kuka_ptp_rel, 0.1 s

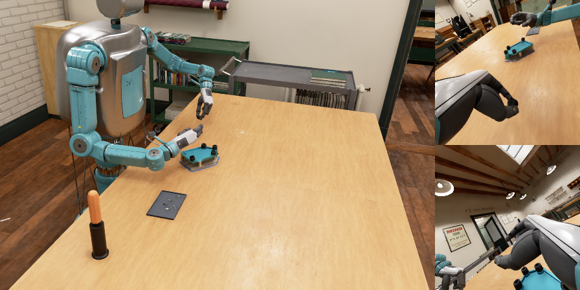R joints 5 12 -3 95 120 -54 -30, 451 -99 155, 0 100 0, 91 0 42, 25, tips 15 19 124, 15 74 125, 6 43 74. L joints 19 55 -24 119 76 -65 -2, 381 213 76, -28 -20 -94, -73 68 7, 8, tips 17 -29 124, 16 -60 126, 7 -45 63. Torso joints 279. Base. Camera 869 -1420 783, -21 87 -45, 97 26 4

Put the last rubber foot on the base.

R: GRIP(24.4)
L: PTP_REL {A1 1.20, A2 -1.50, A3 -0.42, A4 -0.83, A5 0.09, A6 -1.09, A7 3.95}
L: GRIP(0.0)
